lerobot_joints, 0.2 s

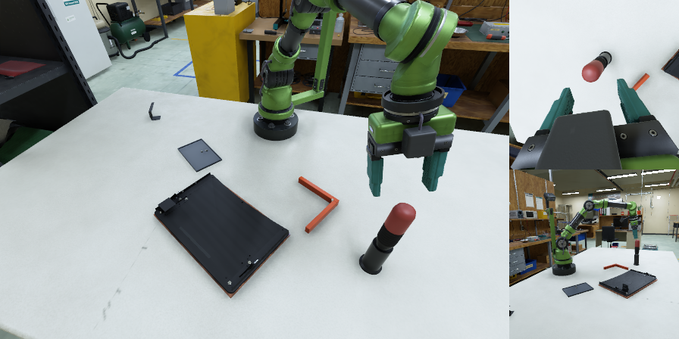R joints 11 34 -6 62 -11 85 -9, 546 -105 244, 25 10 -96, -53 -82 -22, 70. Camera 678 -441 542, -65 33 -69, 47 88 -2
{"j1.pos": 11.2, "j2.pos": 33.8, "j3.pos": -5.6, "j4.pos": 62.3, "j5.pos": -11.5, "j6.pos": 85.0, "j7.pos": -9.3, "grip.pos": 75}

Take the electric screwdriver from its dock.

{"j1.pos": 7.4, "j2.pos": 38.2, "j3.pos": -6.7, "j4.pos": 54.8, "j5.pos": -20.2, "j6.pos": 87.5, "j7.pos": -14.9, "grip.pos": 75}
